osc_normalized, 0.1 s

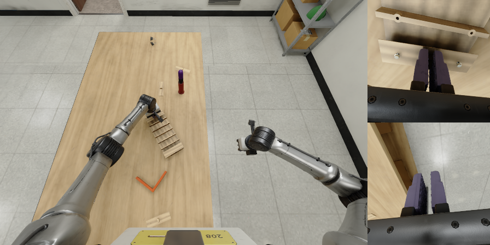R 342 -299 951, 1 0 -100, 0 -100 0, 10. L 589 201 804, 0 0 -100, -51 86 -1, 7. Base. Head 0 69. Camera 216 0 1613, 37 0 -93, 0 -100 0

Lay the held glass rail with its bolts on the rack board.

[0.000, 0.000, 0.000, 0.000, 0.000, 0.000, 0.78, 0.000, 0.000, 0.000, 0.000, 0.000, 0.000, 0.54, 0.000, 0.000, 0.000, 0.000, 0.000]
